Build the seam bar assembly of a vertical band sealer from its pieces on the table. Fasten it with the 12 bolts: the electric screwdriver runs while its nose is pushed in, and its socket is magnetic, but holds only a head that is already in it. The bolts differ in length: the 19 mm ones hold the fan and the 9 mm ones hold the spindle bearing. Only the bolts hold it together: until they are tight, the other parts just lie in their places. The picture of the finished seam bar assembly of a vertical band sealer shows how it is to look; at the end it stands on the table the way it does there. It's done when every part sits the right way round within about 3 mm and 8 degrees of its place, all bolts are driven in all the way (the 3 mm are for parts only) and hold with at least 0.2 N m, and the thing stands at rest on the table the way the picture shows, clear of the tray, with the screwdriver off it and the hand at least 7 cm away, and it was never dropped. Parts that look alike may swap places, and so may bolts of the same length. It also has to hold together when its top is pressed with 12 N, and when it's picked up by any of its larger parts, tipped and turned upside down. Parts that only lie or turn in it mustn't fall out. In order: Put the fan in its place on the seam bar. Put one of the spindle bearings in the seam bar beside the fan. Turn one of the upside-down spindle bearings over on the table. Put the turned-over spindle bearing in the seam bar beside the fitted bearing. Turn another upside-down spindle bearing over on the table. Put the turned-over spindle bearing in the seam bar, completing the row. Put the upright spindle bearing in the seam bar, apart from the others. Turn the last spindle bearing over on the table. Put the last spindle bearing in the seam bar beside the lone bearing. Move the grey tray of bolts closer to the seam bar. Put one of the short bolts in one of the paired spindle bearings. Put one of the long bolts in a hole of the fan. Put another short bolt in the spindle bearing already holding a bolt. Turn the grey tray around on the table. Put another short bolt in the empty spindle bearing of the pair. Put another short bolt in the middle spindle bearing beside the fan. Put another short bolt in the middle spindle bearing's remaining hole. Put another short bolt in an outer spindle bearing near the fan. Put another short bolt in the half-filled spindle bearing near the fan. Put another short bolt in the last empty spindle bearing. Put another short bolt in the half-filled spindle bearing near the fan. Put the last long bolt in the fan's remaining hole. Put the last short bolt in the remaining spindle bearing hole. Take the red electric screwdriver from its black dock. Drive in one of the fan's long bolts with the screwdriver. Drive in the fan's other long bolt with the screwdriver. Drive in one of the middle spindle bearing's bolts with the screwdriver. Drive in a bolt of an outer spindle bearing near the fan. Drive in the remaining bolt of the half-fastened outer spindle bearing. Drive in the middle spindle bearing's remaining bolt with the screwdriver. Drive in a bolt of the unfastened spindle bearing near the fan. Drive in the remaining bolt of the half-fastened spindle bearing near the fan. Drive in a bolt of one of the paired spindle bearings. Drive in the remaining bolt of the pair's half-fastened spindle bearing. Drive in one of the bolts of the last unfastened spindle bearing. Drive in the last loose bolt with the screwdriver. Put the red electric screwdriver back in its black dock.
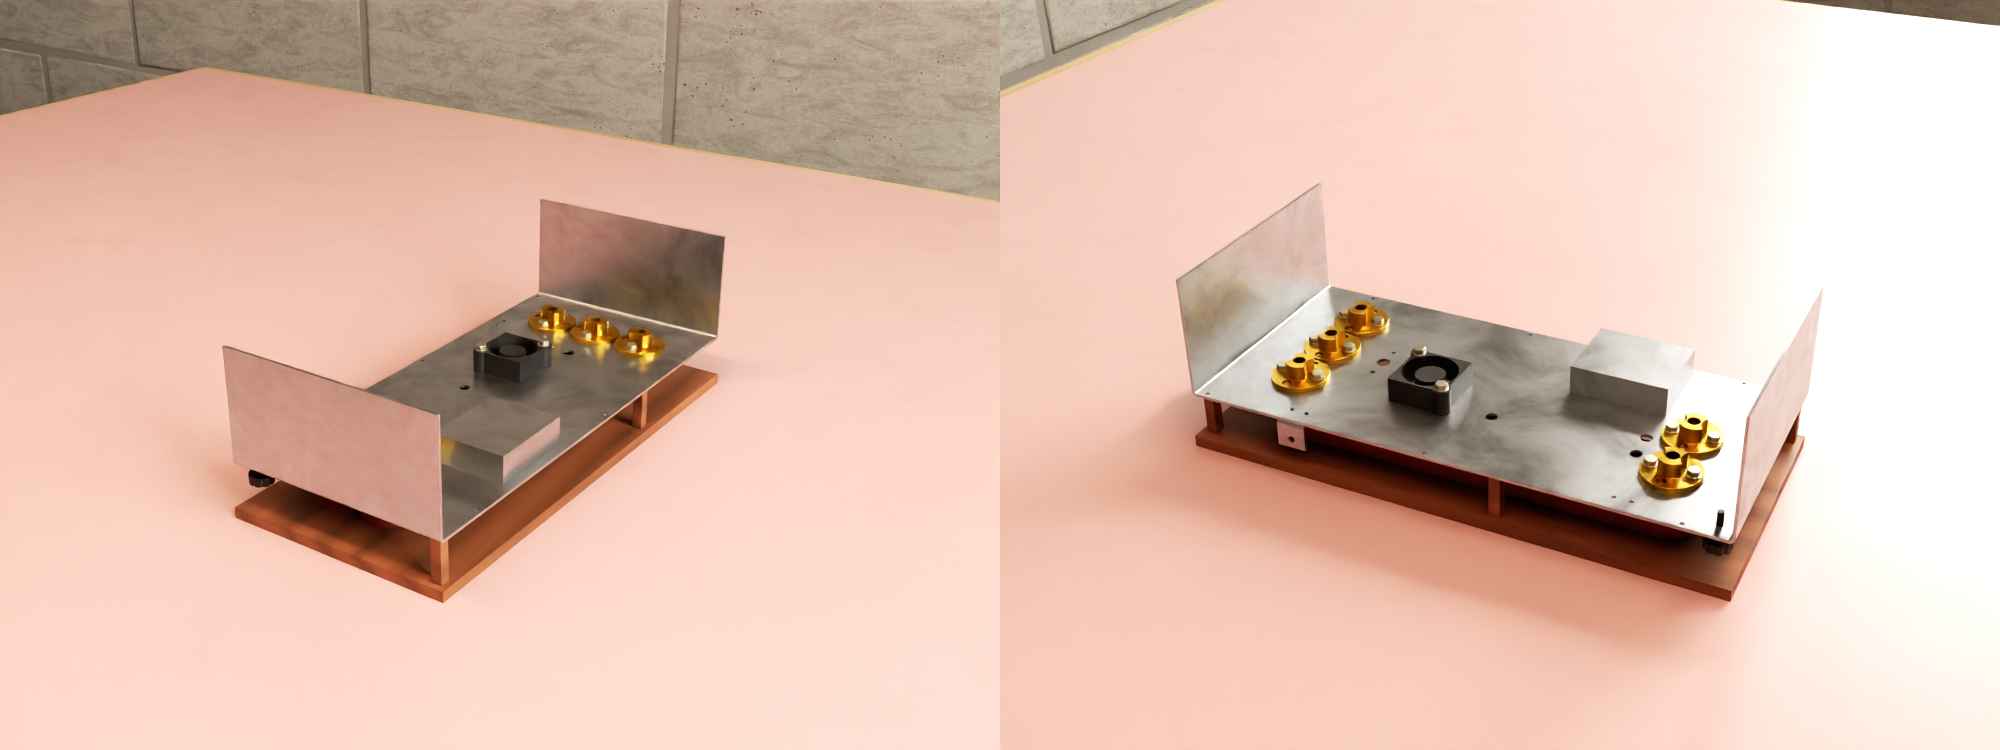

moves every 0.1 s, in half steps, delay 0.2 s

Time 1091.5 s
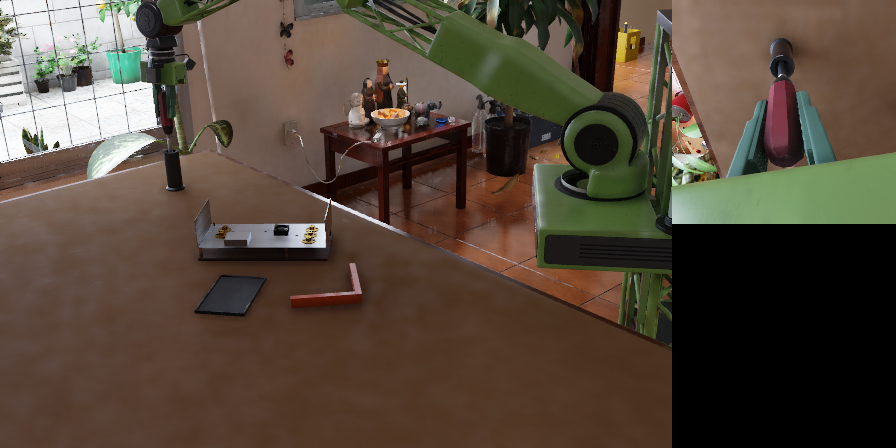C523 R386638744495599488587499451028e487543698

R500534500
R500524500
R500516500
R500512500
R500512500
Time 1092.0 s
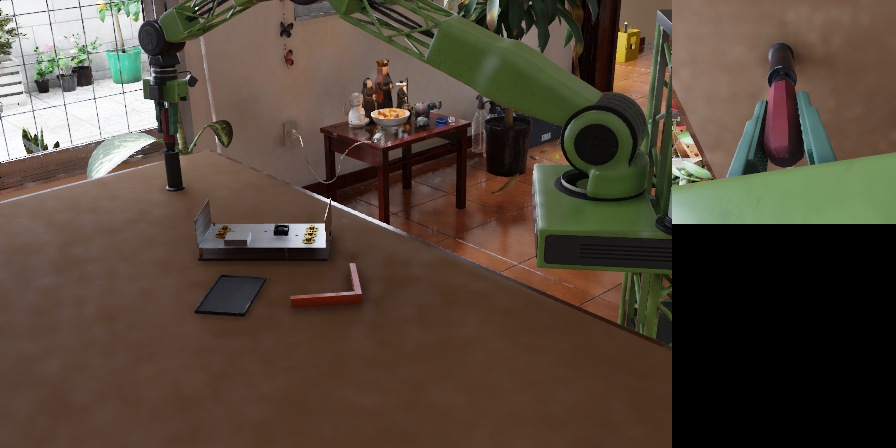C523 R386647744495599488587499451028e485547699

R500510500
R500506500
R500504500
hold
hold
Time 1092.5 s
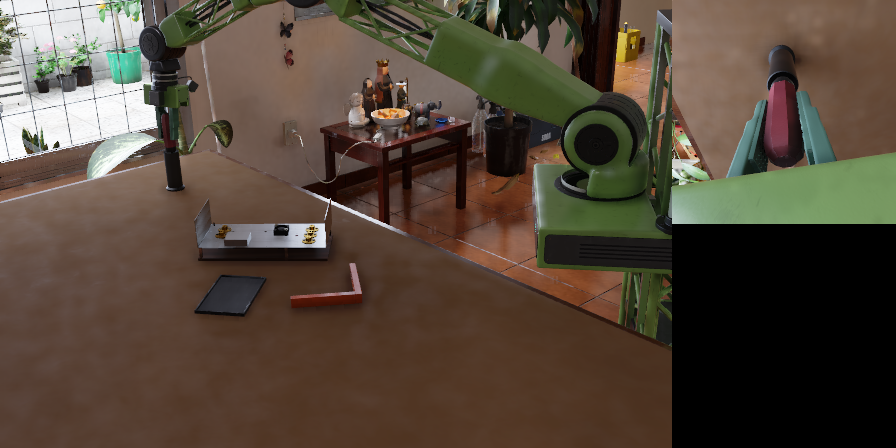C523 R386650744495599488587499451028e485548699

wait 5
R500502500
R500502500500500500522
hold
hold
hold
hold
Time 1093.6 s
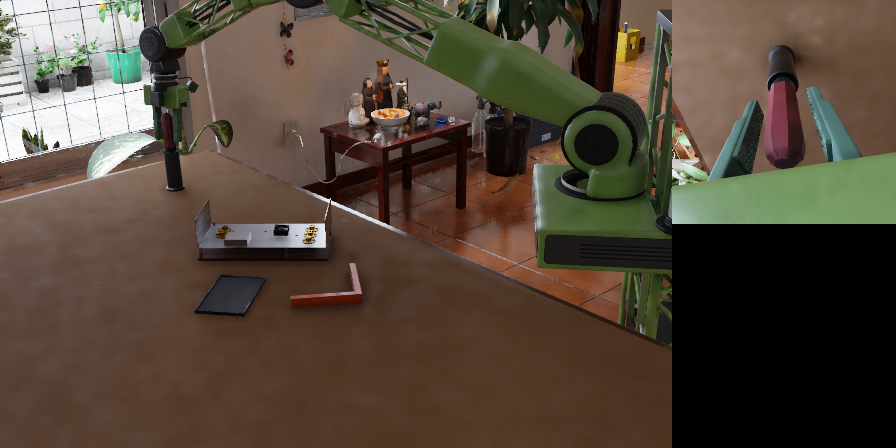C523 R386650744495599488587499451050e485548699

R500496500
R500492500
R500488500
R499482498
R501468497
R501452497
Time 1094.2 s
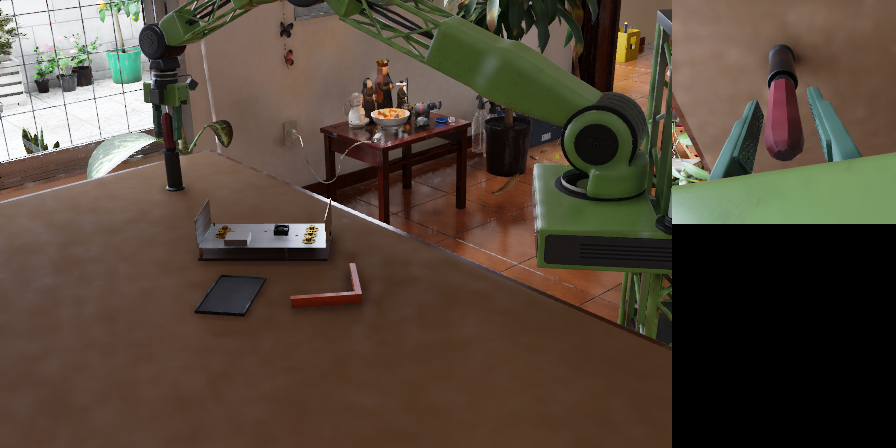C523 R386648744495599488587499451050e485547699

R503438501
R501434502
R501434502
R498442501
R500460500
